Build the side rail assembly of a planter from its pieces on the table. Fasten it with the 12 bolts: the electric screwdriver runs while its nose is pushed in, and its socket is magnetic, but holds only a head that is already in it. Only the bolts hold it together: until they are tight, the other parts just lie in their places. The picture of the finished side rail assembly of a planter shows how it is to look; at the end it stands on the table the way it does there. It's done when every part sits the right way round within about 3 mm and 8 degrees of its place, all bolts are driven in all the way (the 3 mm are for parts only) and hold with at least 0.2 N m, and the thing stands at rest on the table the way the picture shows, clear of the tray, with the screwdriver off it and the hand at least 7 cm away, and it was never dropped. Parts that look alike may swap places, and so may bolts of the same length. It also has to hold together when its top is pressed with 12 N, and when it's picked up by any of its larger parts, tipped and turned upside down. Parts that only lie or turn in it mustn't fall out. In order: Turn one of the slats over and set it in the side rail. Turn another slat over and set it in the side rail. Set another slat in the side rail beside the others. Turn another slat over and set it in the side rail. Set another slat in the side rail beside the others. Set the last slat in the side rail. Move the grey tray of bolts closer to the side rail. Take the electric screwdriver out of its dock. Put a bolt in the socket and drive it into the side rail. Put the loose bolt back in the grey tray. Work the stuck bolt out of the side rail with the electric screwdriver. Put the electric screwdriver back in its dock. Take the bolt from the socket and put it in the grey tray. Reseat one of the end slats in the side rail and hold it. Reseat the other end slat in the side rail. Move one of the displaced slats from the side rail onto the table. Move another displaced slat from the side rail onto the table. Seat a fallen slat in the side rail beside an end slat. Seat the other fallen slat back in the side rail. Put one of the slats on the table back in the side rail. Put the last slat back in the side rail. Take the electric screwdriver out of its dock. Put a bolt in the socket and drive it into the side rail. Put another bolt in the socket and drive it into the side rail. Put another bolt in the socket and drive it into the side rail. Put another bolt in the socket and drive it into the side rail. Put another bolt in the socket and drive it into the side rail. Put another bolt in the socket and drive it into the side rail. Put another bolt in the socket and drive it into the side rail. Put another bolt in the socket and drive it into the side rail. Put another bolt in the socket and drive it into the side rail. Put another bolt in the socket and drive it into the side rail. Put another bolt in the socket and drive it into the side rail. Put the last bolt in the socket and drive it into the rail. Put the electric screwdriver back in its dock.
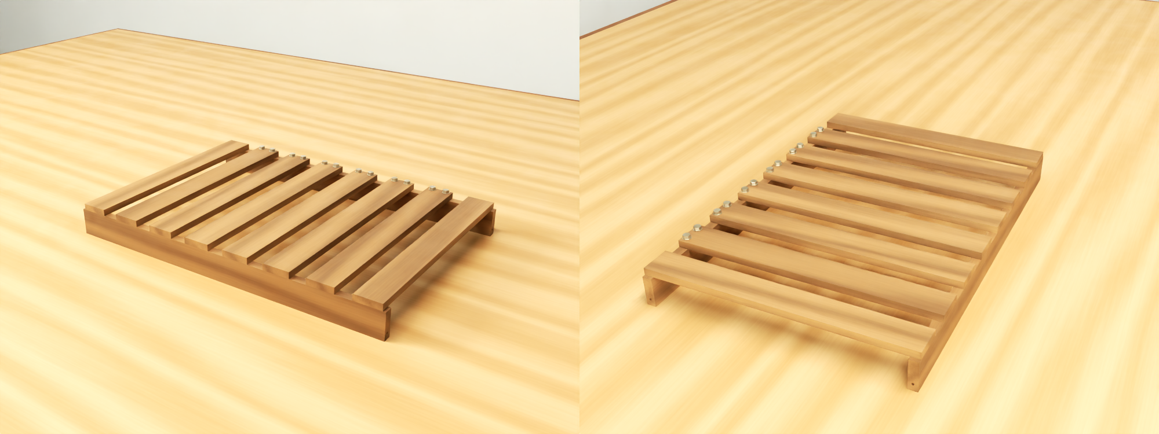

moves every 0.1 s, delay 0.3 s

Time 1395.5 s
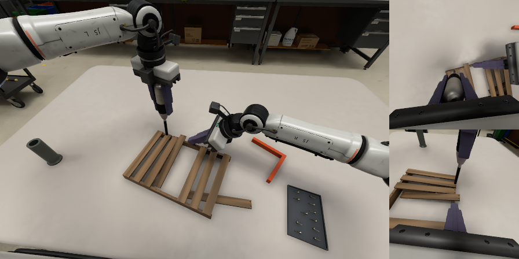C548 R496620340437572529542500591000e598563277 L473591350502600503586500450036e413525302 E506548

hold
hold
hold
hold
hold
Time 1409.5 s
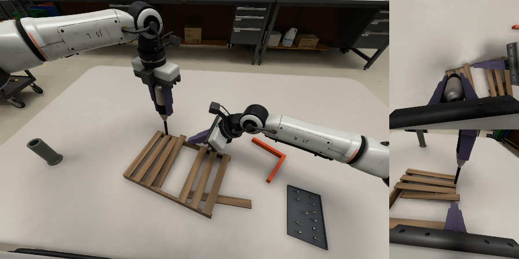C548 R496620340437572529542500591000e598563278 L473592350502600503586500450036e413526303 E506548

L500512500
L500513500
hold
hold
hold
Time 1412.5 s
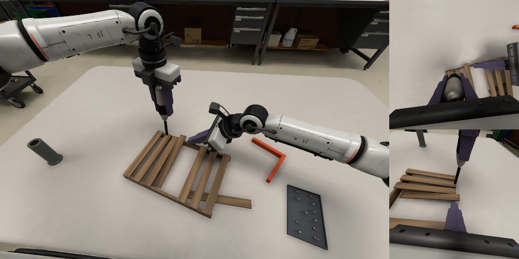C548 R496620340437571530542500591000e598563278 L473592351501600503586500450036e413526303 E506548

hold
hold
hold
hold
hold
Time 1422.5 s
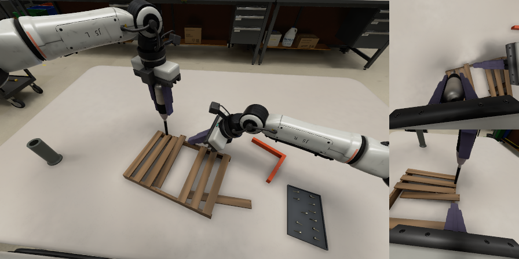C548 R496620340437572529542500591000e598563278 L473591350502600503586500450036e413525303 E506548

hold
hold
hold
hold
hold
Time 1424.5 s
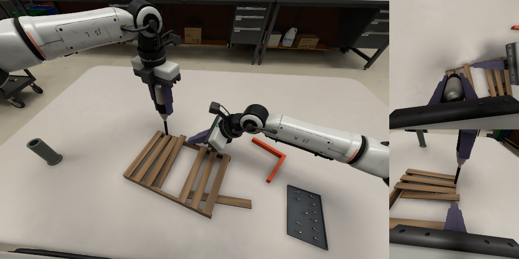C548 R496620340437572529542500591000e598563278 L473591350502600503586500450036e413525303 E506548

hold
hold
hold
hold
hold
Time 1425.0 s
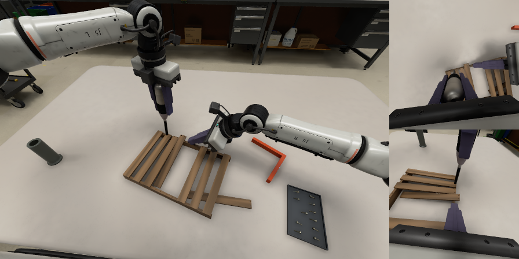C548 R496620340437572529542500591000e598563278 L473591350502600503586500450036e413525303 E506548

hold
hold
hold
hold
hold
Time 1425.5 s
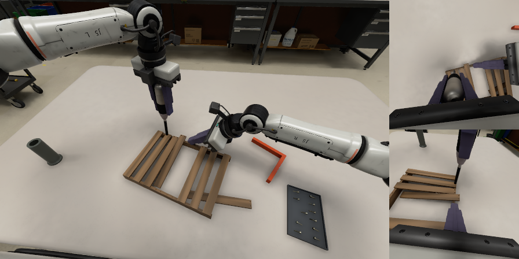C548 R496620340437572529542500591000e598563278 L473591350502600503586500450036e413525303 E506548

hold
hold
hold
hold
hold
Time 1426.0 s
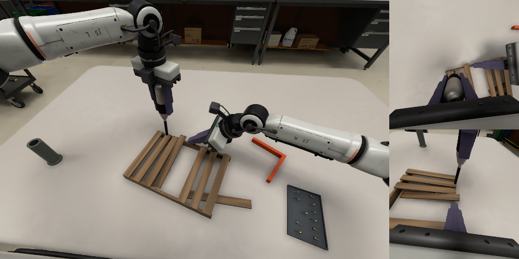C548 R496620340437572529542500591000e598563278 L473591350502600503586500450036e413525303 E506548

hold
hold
hold
hold
hold
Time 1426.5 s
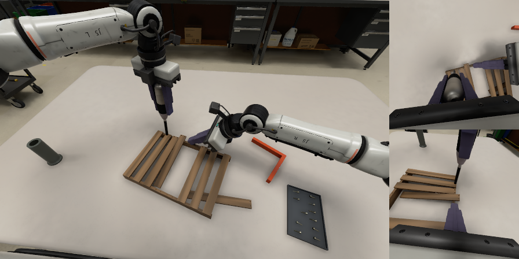C548 R496620340437572529542500591000e598563278 L473591350502600503586500450036e413525303 E506548

hold
hold
hold
hold
hold
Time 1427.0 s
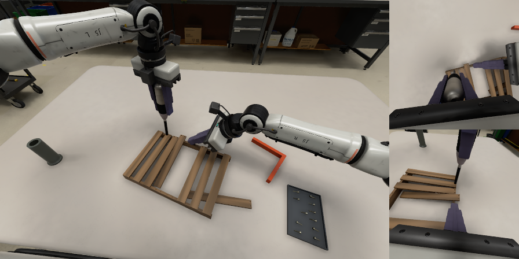C548 R496620340437572529542500591000e598563278 L473591350502600503586500450036e413525303 E506548

hold
hold
hold
hold
hold
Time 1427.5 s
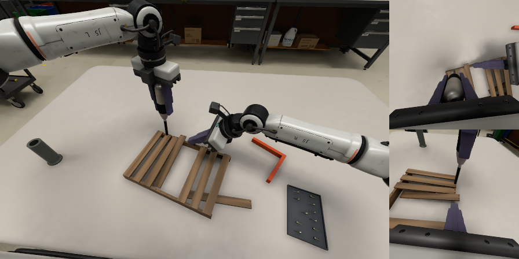C548 R496620340437572529542500591000e598563278 L473591350502600503586500450036e413525303 E506548

R502519498 L499503500498500496500
R502522498 L498501500497500494500
R502523498 L500500500497500494500
R502525498 L501498499
L501496499
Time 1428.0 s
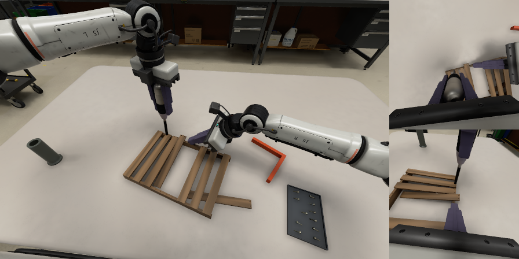C548 R496620340436571529542500591000e598563278 L472591350504600503586498450036e412526302 E506548

L501494499
L501493499
L501492499
hold
hold
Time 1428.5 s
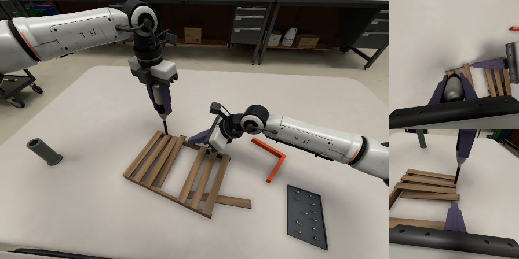C548 R495620340436571529542500591000e598563277 L472591350505600503586497450036e411526302 E506548

hold
hold
hold
hold
hold
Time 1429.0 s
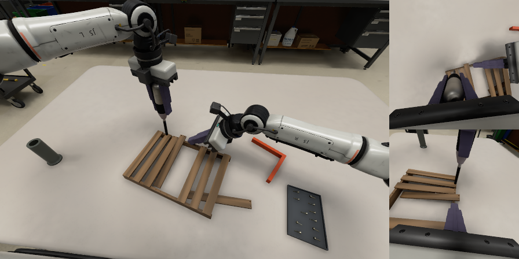C548 R496620340436571529542501591000e598563277 L472591350505600503586497450036e411526302 E506548

hold
hold
hold
hold
hold
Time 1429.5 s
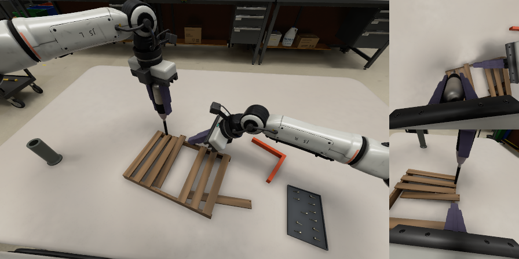C548 R496620340436571529542501591000e598563277 L472591350505600503586497450036e411526302 E506548

hold
hold
hold
hold
hold
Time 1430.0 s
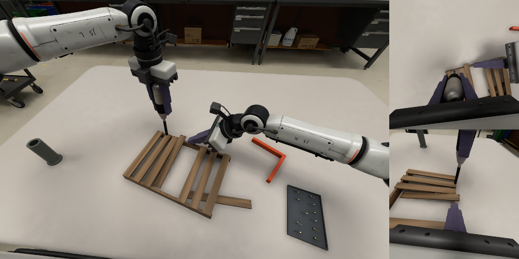C548 R496620340436571529542501591000e598563277 L472591350505600503586497450036e411526302 E506548

hold
hold
hold
hold
hold
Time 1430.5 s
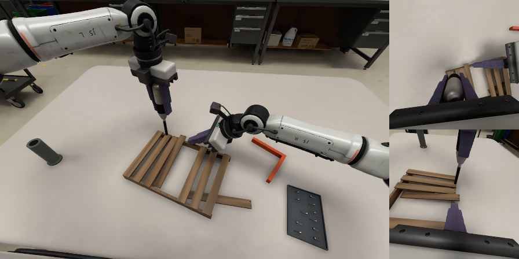C548 R495620340436571529542501591000e598563277 L472591350505600503586497450036e411526302 E506548

hold
hold
hold
L502491499497500496500
R502526498 L501490500496500494500
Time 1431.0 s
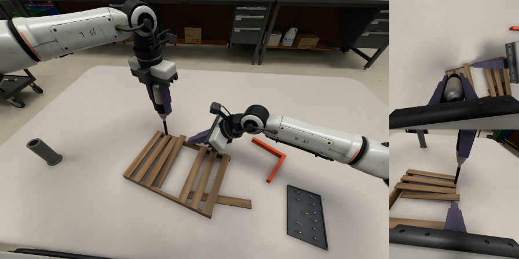C548 R495620340436571529542501591000e598563277 L472591350505600503586497450036e411526302 E506548

R502527498 L501490500496500493500
R502528498 L501488500
R502529498
hold
hold
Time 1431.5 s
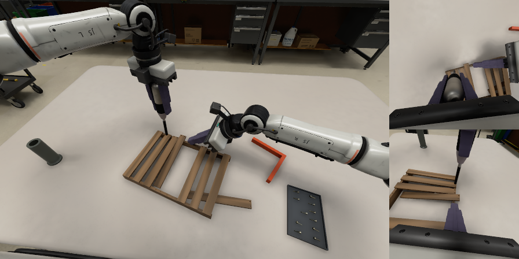C548 R495620340436571529542500591000e598563277 L471591350506600502586496449036e410526302 E506548

hold
hold
hold
hold
hold
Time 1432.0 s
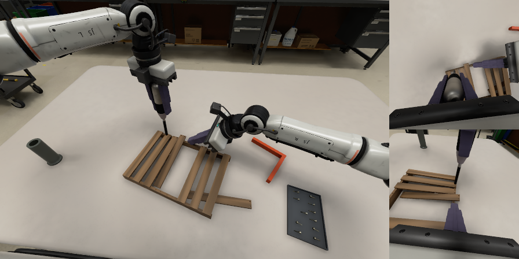C548 R495620340435571529542500591000e598563277 L471591350506600502586496449036e410526302 E506548

hold
hold
hold
hold
hold
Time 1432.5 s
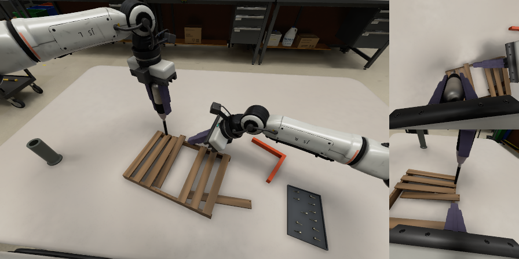C548 R495620340435570529542500591000e598563277 L471591350506600502586496449036e410526302 E506548

hold
hold
hold
hold
hold
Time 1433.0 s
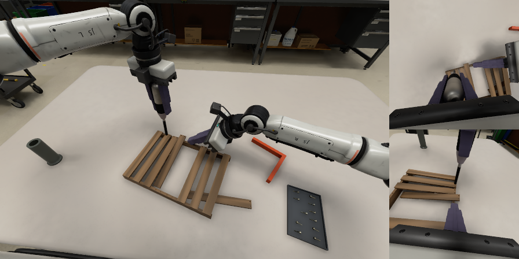C548 R495620340435570529542501591000e598563277 L471591350506600502586496449036e410526302 E506548

hold
hold
hold
hold
L502487499
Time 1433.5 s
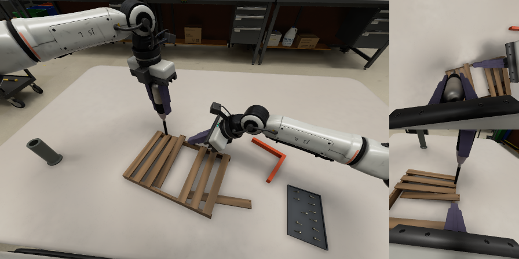C548 R495620340435570529542501591000e598563277 L471591350506600502586496449036e410526302 E506548

R503528498 L502486499496500493500
R503529498 L502485499
R503530498 L503484499496499493500
hold
R503531498
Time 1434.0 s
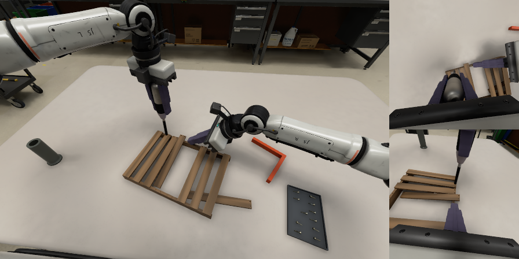C548 R495620340435570529542501591000e598563277 L471591350506600502586496449036e410526302 E506548

hold
hold
hold
hold
hold
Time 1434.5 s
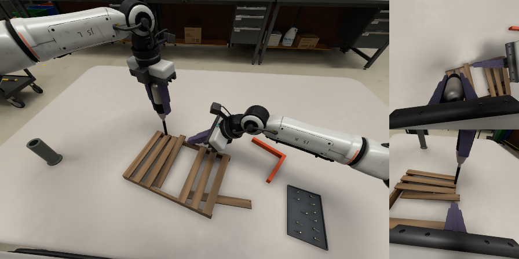C548 R495620340435570529541501591000e598563277 L471591350506600502586496450036e410526302 E506548

L504484500
hold
hold
hold
hold
